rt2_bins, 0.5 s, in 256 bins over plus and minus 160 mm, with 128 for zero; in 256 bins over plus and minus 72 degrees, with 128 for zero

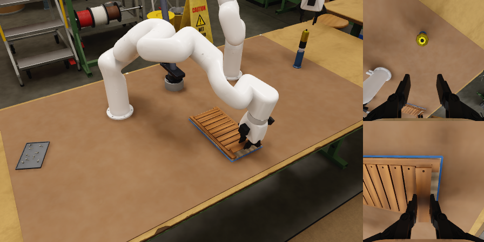R 568 7 53, -23 -1 -97, 97 1 -23, 24. L 222 660 305, 1 0 -100, 86 50 0, 52. Camera 1214 -668 900, -67 39 -64, 51 86 -1

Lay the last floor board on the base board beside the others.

0 128 128 128 128 128 128 202 124 136 128 128 128 128 106
